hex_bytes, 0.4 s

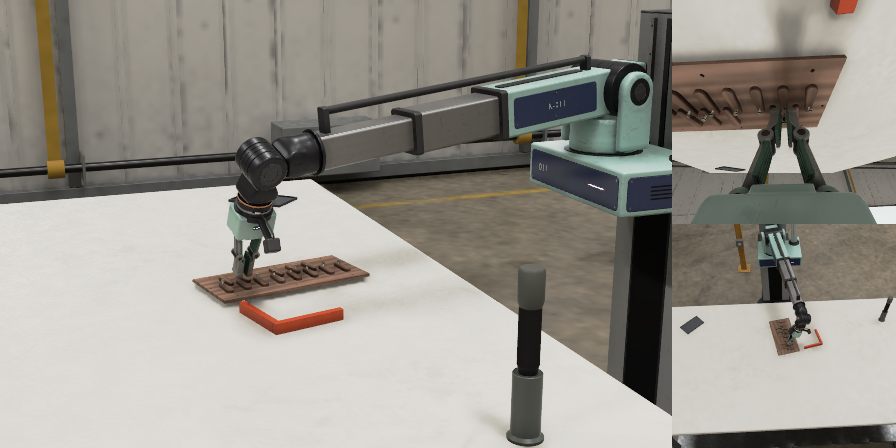R -176 551 1778, -20 92 34, -87 0 -50, 6. Base. Camera 601, 0 26 97, 100 1 0

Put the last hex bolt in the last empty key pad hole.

833805838800800800FFF800800800
